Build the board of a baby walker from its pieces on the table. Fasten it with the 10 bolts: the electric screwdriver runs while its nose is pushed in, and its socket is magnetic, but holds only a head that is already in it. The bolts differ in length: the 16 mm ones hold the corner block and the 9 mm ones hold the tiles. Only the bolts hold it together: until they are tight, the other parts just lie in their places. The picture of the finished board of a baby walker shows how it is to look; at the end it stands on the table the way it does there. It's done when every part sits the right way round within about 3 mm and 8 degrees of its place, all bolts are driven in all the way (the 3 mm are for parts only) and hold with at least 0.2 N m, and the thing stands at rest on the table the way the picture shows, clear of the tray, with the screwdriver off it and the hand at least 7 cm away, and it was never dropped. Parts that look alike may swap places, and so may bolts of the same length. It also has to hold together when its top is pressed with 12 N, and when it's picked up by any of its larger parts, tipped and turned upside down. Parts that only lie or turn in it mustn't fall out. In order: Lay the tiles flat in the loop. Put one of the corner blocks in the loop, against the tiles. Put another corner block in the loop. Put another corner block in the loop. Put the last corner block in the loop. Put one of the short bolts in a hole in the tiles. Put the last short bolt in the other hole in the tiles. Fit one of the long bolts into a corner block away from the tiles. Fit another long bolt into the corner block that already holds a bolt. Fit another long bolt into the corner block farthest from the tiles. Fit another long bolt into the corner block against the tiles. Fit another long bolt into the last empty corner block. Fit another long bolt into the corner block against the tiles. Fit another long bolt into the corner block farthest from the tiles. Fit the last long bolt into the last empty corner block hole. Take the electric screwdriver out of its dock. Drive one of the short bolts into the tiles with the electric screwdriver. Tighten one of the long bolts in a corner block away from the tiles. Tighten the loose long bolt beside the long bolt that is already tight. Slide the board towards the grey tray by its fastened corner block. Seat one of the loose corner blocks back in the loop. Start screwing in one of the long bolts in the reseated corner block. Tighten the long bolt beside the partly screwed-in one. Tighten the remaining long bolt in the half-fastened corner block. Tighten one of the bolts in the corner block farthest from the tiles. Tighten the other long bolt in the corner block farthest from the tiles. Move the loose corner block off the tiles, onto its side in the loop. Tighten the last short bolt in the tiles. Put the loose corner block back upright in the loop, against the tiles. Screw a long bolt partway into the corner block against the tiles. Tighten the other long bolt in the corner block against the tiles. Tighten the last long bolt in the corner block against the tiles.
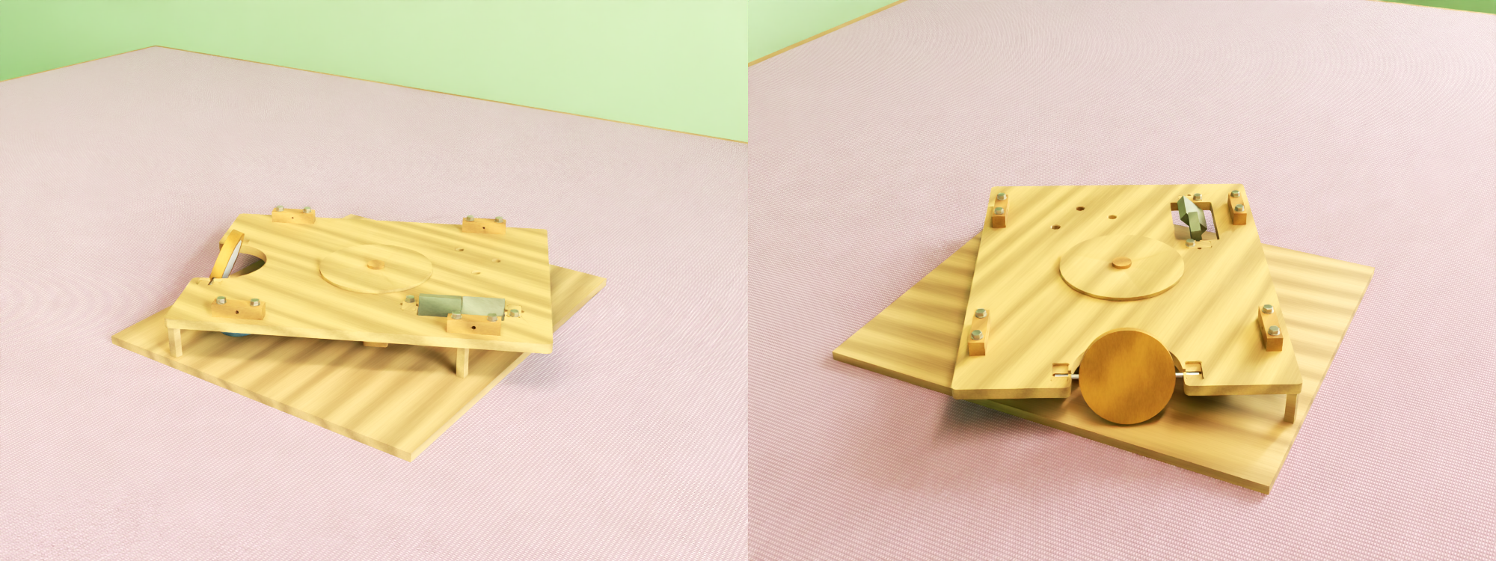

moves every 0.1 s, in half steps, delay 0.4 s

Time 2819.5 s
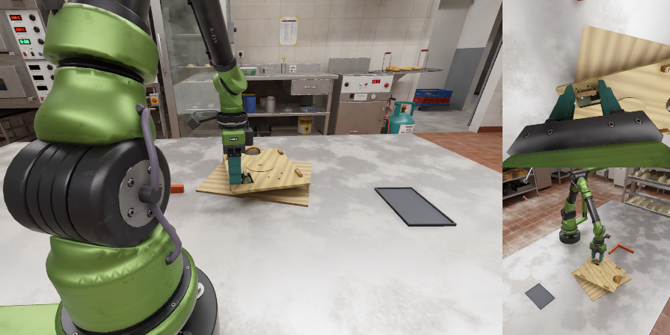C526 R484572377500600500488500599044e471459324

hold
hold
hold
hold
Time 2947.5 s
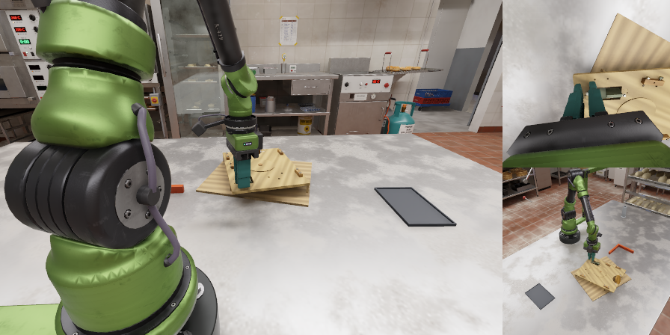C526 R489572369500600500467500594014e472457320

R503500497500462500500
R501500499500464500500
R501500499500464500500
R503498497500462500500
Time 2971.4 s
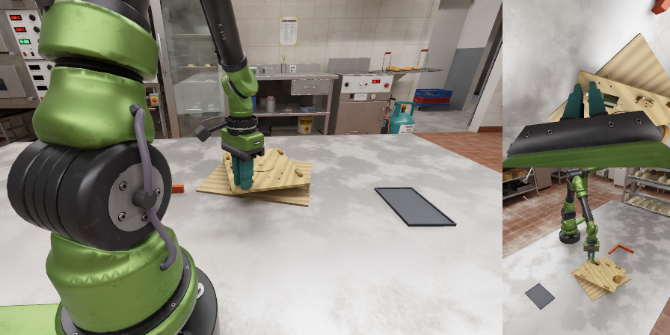C526 R489572368500600500433500574015e474457319

R504500498500462500500
R504500498500462500500
R504500498500462500500
R503500500500464500500
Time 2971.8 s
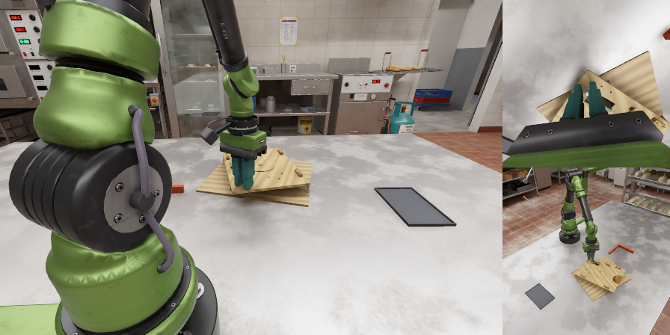C526 R490572368500600500415500553015e475457318

R503500500500464500500
R503500500500462500500
R503502500500462500500
R500500500500470500500
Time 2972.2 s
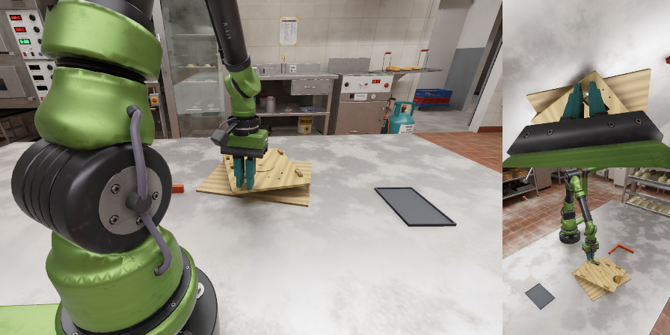C526 R491572368500600500404500527015e477457318

R500500500500478500500
R500500500500486500500
R500500500
hold
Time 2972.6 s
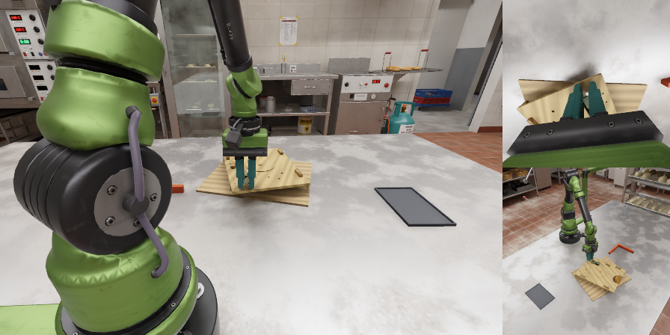C526 R491573368499600500400499500015e478457317

hold
hold
hold
hold
hold
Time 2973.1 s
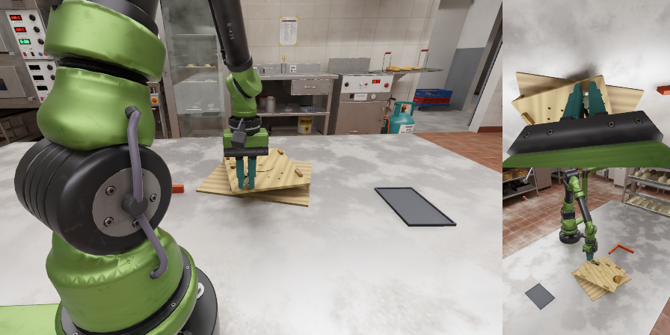C526 R491572368499600500400499492015e479457317

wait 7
R501500501
hold
hold
hold
hold
hold
R500500500500500500495
hold
R500500500500500500495
hold
hold
R500500500500500500497
hold
R500500500500500500497
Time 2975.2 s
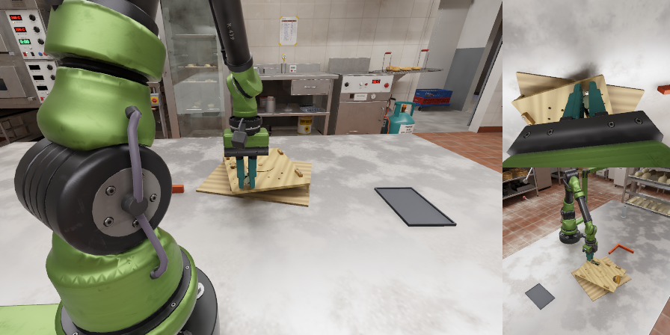C526 R491572368499600500400499492012e479457317

hold
hold
R500500500500500500504
hold
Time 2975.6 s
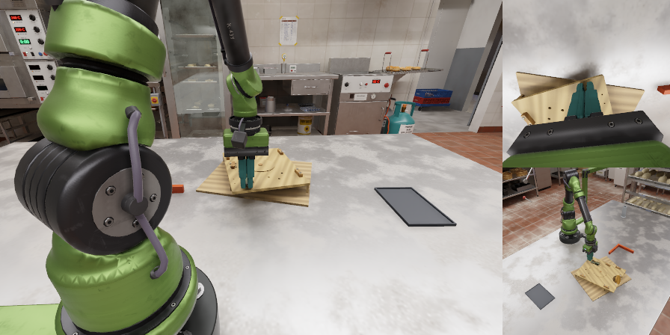C526 R491572368499600500400499492005e479457317

hold
hold
hold
hold
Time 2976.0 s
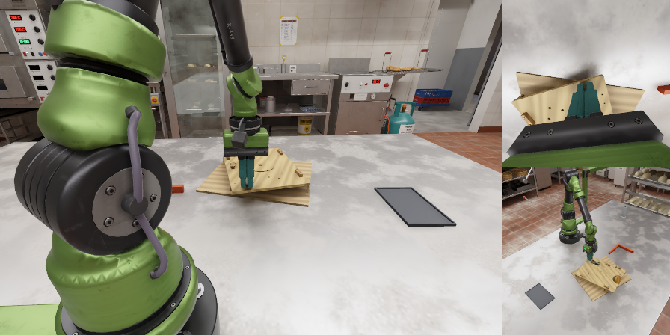C526 R491572368499600500400499492005e479457317

hold
hold
hold
hold
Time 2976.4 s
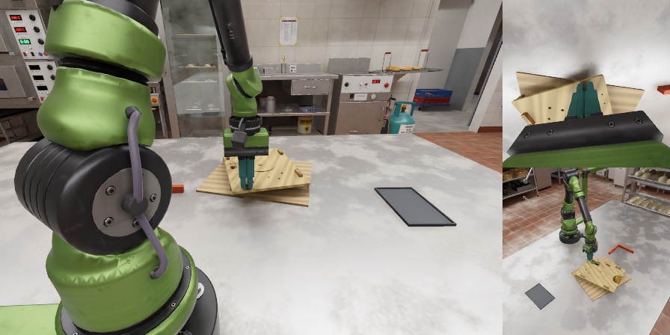C526 R491572368499600500400499492005e479457317

hold
hold
R501502499
R501502499500502500500
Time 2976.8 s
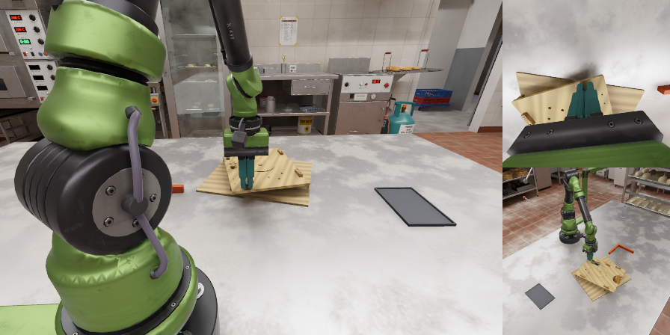C526 R491572368499600500400499492005e479457317

R500504497500510500500
R500504497499518499500
R500502497499524499500
R499502499499528499500
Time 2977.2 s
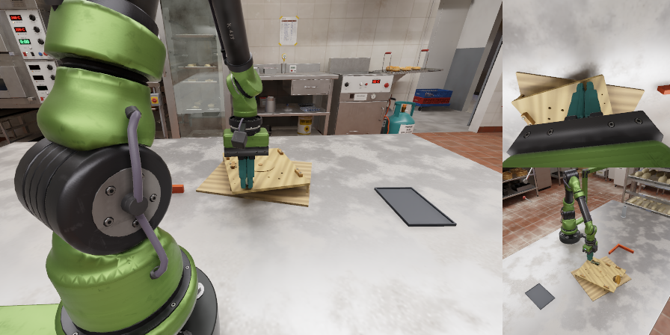C526 R491572368499600500400499492005e479457317

R499502499500532500500
R499502499500532500500
R497502500499532501500
R497502500497532500500
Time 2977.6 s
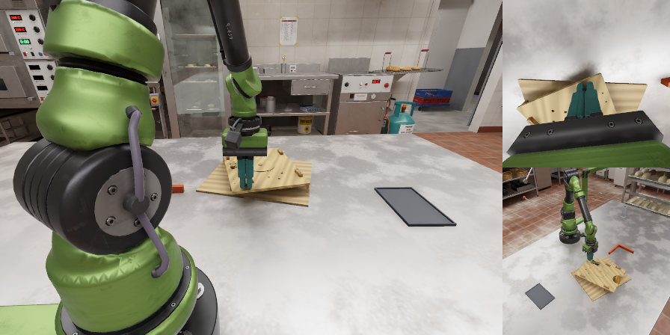C526 R491572368500600500400500506005e478457317

R497502500499532499500
R497502500500532500500
R497502500500532500500
R499502499500532500500
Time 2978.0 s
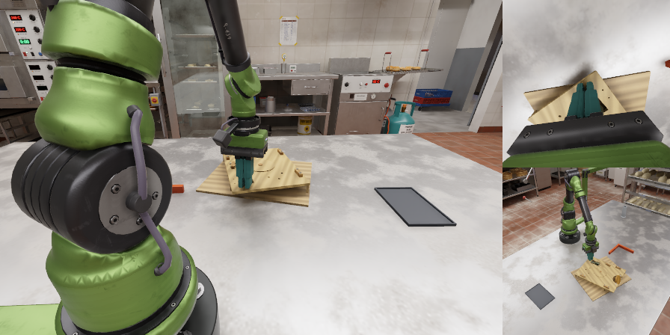C526 R491572368499600500404499529005e477457318

R497502497500530500500
R497502497499530501500
R497502497499532501500
R497502500499532501500
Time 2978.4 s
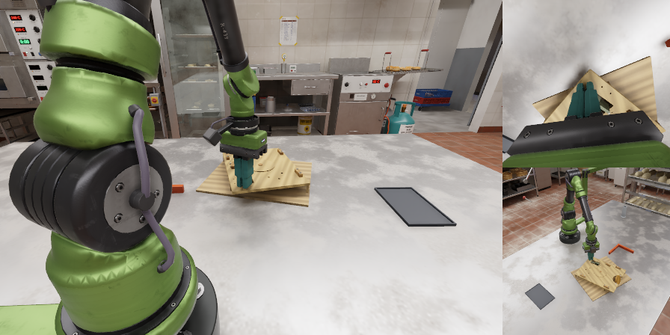C526 R490572368500600500414500551005e475457318

R497502500497532500500
R497502500497532500500
R497502500500532500500
R497504500500532500500
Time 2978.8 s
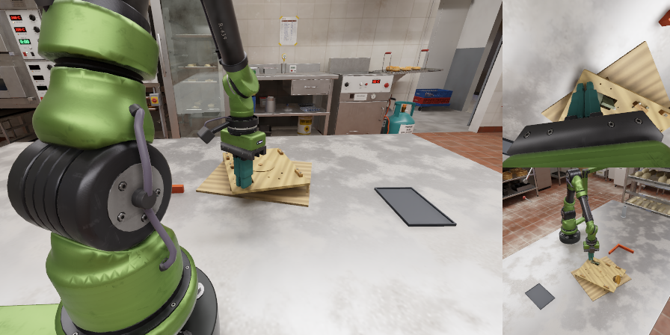C526 R490572368500600501428499569005e474457319

R499504499499530501500
R499504499499530501500
R497504500499532501500
R497502500500530500500
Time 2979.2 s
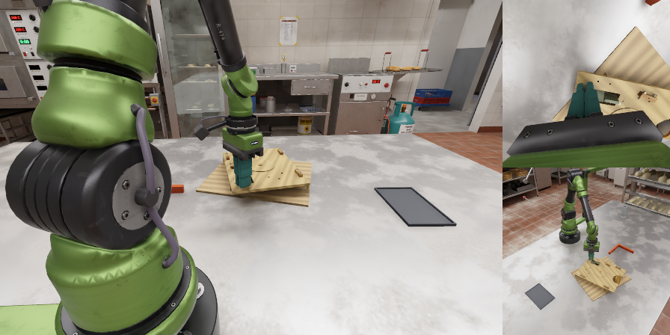C526 R489572369500600500446500584005e473457319

R497504500500524500500
R497504500499516501500
hold
hold
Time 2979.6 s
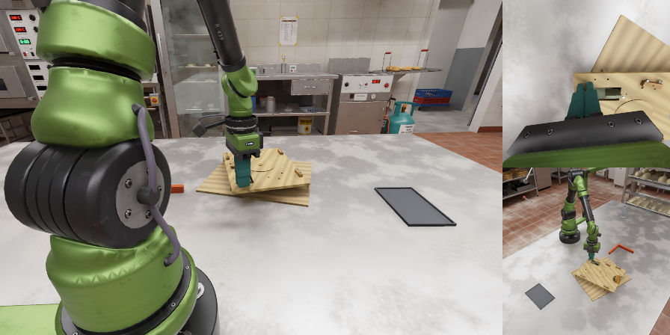C526 R489572369500600500466500594005e472457320

hold
hold
hold
R499504499500500500514
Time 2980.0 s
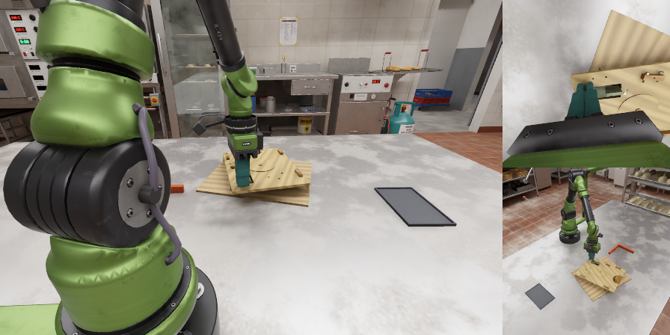C526 R489572369500600500476500597005e471457320

R499504499500500500509
hold
R499504499499498501500
hold
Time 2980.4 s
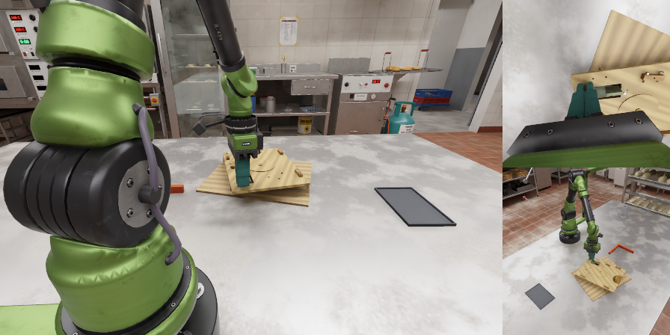C526 R489572369500600500476500597005e471457320

hold
R499498501500496500500
R499496501500490500500
R500496500500482500500
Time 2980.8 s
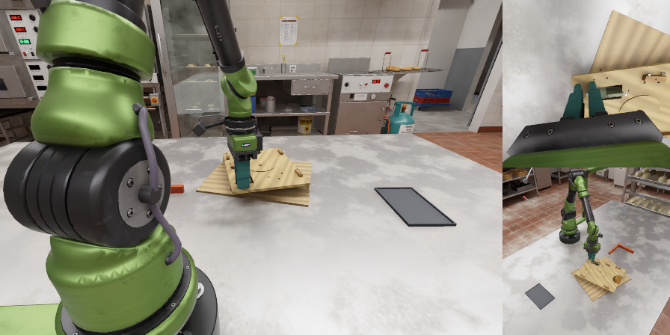C526 R489573369500600500475500597014e471457321

R501498499500472500500
R503500497500464500500
R503500497500462500500
R501500496500462500500
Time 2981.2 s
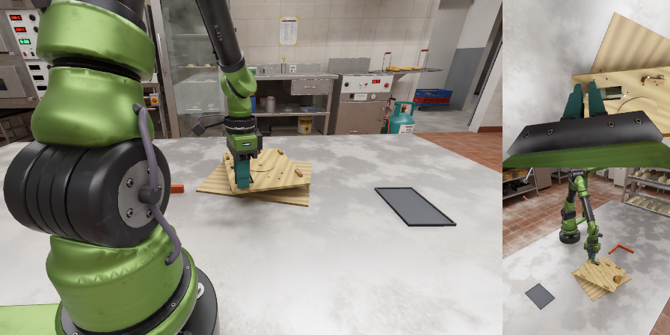C526 R489573369500600500471500596014e472457321

R501500496500462500500
R503500497500462500500
R503500497500462500500
R501500496500464500500
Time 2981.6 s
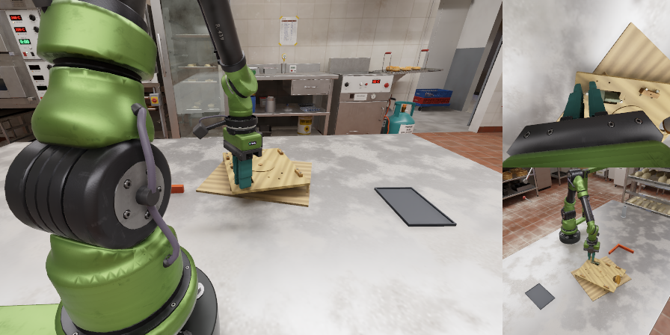C526 R489572369500600500447500585014e473457320

R503500497500464500500
R503500500500462500500
R501500499500462500500
R501500499500462500500e514500494
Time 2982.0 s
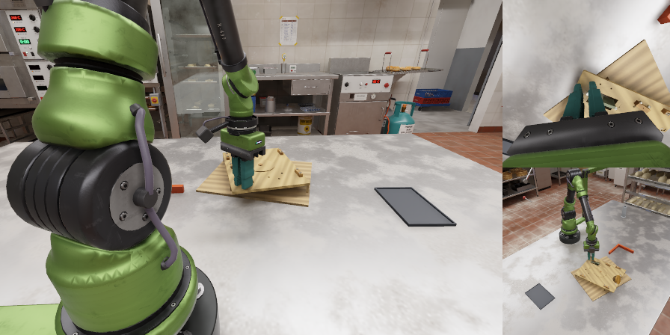C526 R490572368500600500426500567014e474457319

R504500498500464500500
R503500500500464500500
R501500501500462500500
R503500500500462500500
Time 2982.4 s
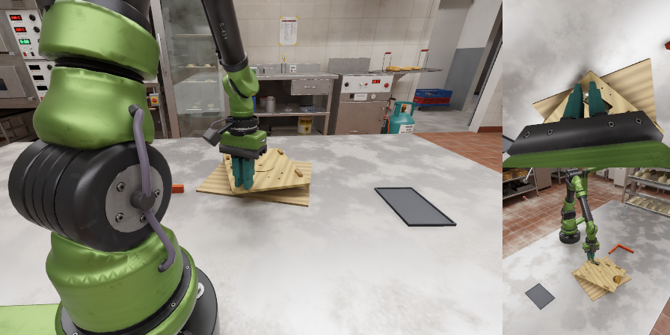C526 R490572367500600500410500544014e475457318

R504500498500462500500
R504500498500466500500
R504500498500474500500
R503500500500482500500
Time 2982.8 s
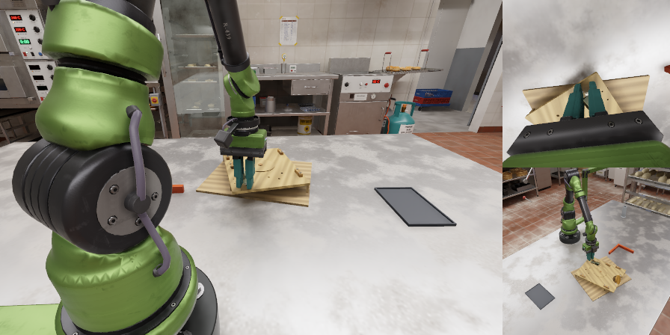C526 R491572368500600500402500517014e477457318

hold
hold
hold
hold
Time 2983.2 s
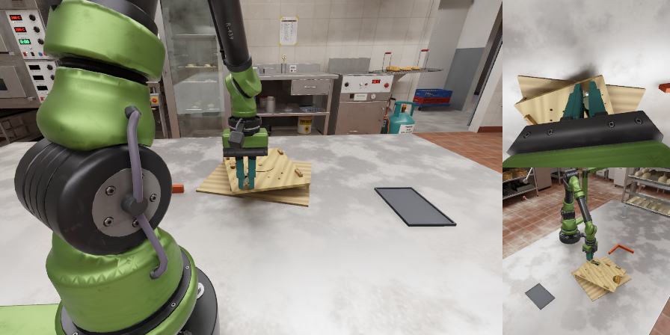C526 R491572367500600500400500495014e478457317

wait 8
R500500500500500500495
hold
hold
hold
R500500500500500500497
hold
R500500500500500500497
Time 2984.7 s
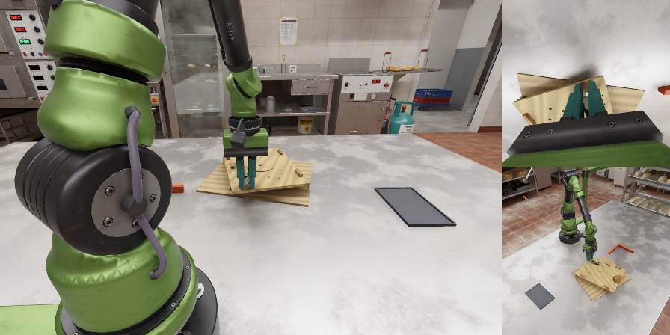C526 R491572367500600500400500493014e479457317

hold
hold
R500500500500500500504
hold
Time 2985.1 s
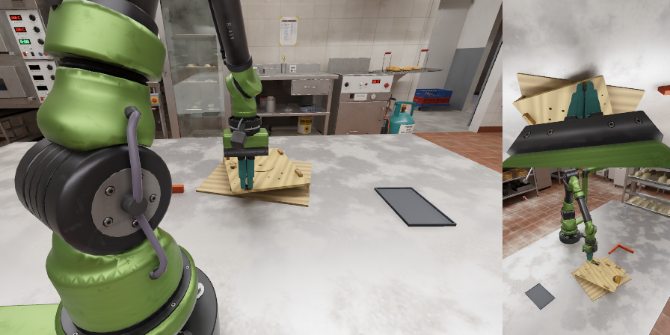C526 R491572367500600500400500493005e479457317

hold
hold
hold
hold
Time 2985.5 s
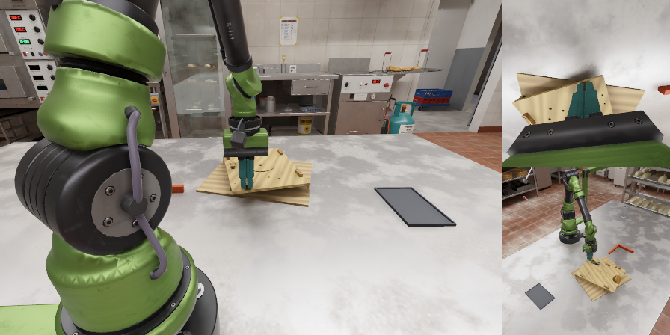C526 R491572367500600500400500493005e479457317

hold
hold
hold
hold
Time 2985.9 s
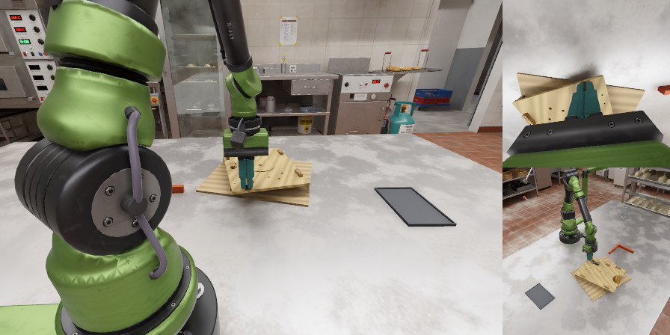C526 R491572367500600500400500493005e479457317

hold
R501502499
hold
R500502500500504500500
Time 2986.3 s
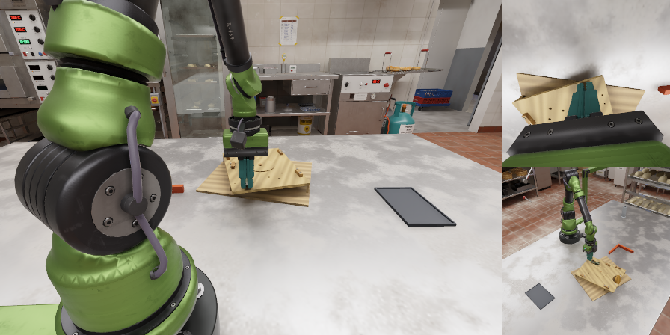C526 R491572367500600500400500493005e479457317

R500502500500510500500
R499502501499520501500
R497504500500528500500
R499504501500530500500
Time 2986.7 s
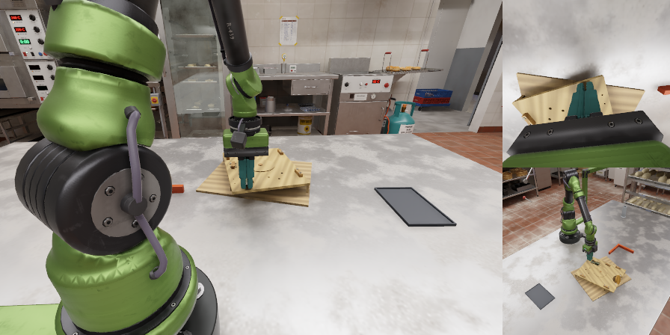C526 R491572367500600500400500493005e479457317

R497504503500532500500
R497504503500532500500
R497504503500532500500
R497504503500532500500
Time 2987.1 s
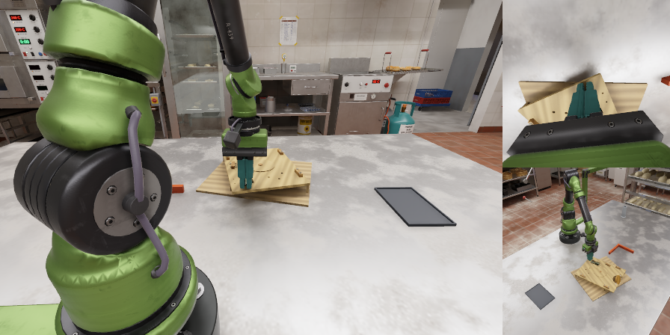C526 R491572367500600500400500508005e478457317

R497504503500532500500
R497504503501532499500
R497504503501532499500
R497504503501532501500
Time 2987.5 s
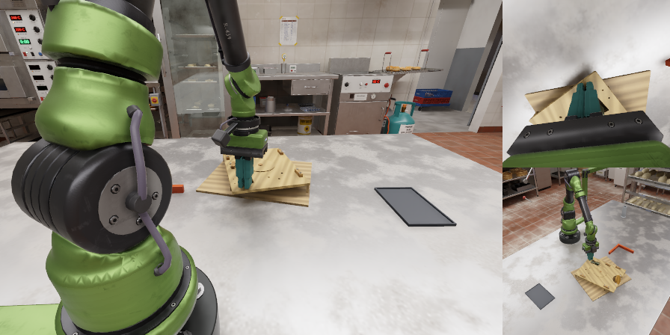C526 R490572368499600499405500531005e477457318

R497504503501532501500
R497504503500532500500
R499504504500532500500
R499504504500532500500
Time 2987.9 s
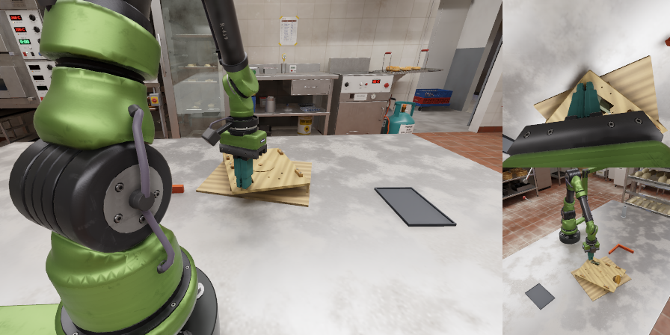C526 R490572368500600500415500552005e475457318

R497504503500532500500
R497502503500532500500
R497502503501532501500
R500502503501532501500
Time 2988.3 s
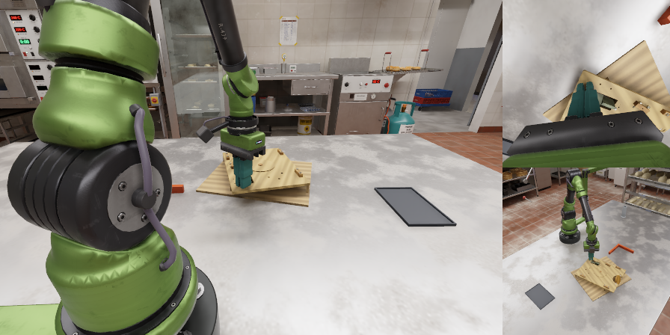C526 R489572368500600499429500571005e474457319

R500502503500530500500
R500502503500532500500
R499502504500532500500
R500502503500526500500
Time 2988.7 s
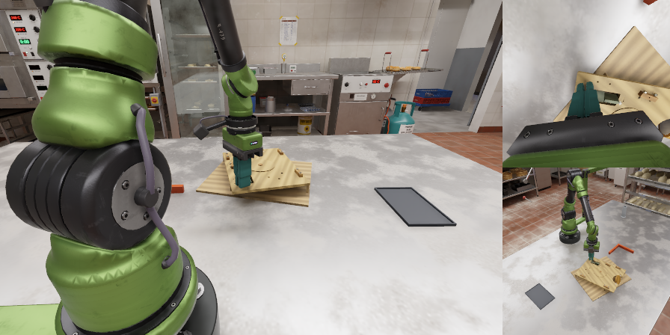C526 R489572369499600500448500585005e473457319

R500504503501520499500
R501504501501512499500
R501504501500506500500
hold
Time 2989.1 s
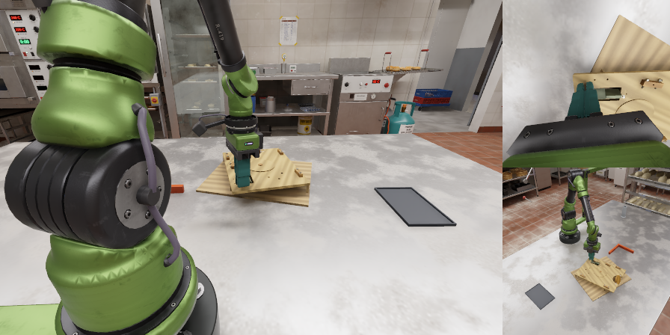C526 R489572369499600499468500595005e472457320

hold
hold
R501504501500500500514
R501504501500500500510
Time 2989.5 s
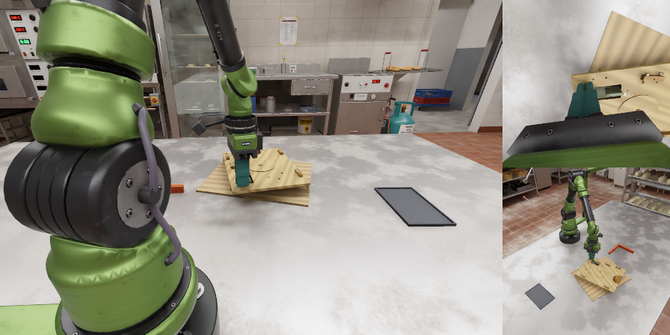C526 R489572369499600500475500597005e472457320

hold
hold
hold
hold
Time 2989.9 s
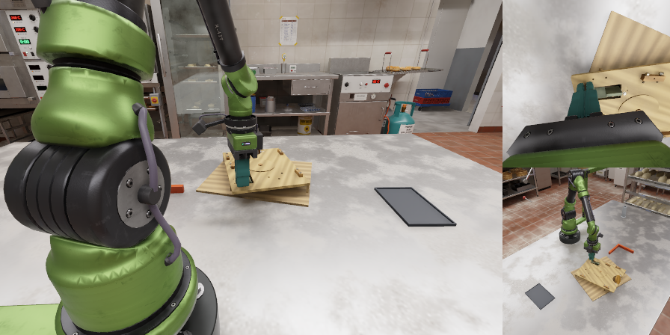C526 R489572369499600499476500597005e472457320

R500498500501498499500
R500498500501492499500
R500498497500484500500
R501498496500476500500
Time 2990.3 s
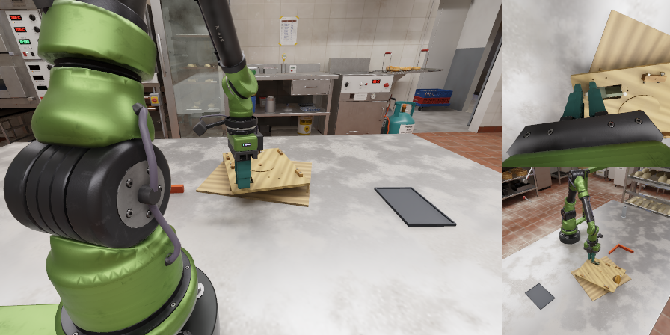C526 R489573369499600499476500597015e472458321

R501498496500468500500
R503498497500462500500
R503498497500462500500
R503500497500462500500
